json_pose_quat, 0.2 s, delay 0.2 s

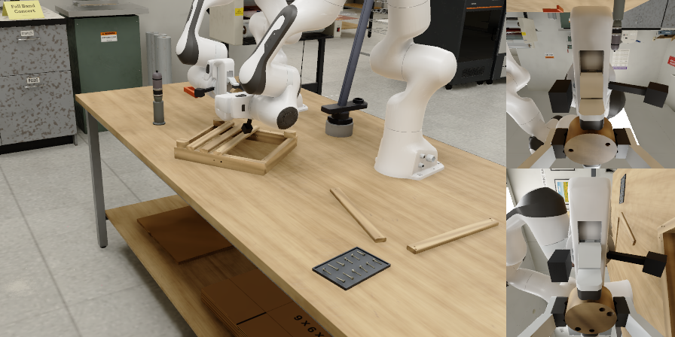R 440 0 200, 0 100 0, 0 0 -100, 40. L 439 10 201, 0 -100 0, 100 0 0, 40. Camera 1286 1488 658, -49 -79 -38, -86 52 3
{"right": {"position": [0.440, 0.000, 0.200], "rotation": [0.709, -0.705, 0.000, 0.003], "gripper": 0.040}, "left": {"position": [0.439, 0.010, 0.201], "rotation": [0.500, 0.500, 0.501, -0.499], "gripper": 0.040}}

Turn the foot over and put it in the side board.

{"right": {"position": [0.440, 0.001, 0.200], "gripper": 0.058}, "left": {"gripper": 0.030}}
